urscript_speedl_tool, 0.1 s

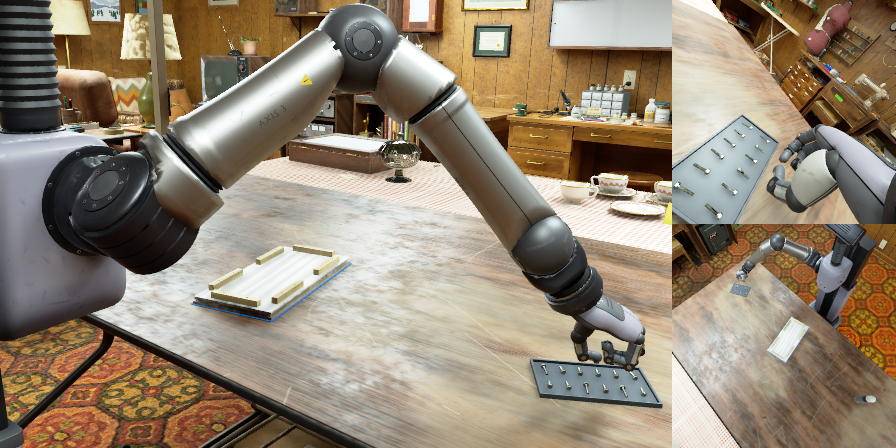R 336 383 717, 5 97 24, 98 0 -21, 1, tips 15 30 90, 15 49 92, 5 37 62, -8 34 55. Base. Camera 438, 0 27 96, 100 -1 0

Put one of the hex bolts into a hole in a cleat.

speedl(in_tool([0.017, 0.018, -0.011, -0.14, 0.01, 0.58]), a=5)
rq_move(255)
set_thumb([0.000, 0.000, 0.000])
set_index([0.000, 0.000, 0.000])
set_middle([0.000, 0.000, 0.000])
set_ring([0.000, 0.000, 0.000])
set_base([0.000, 0.000, 0.00])
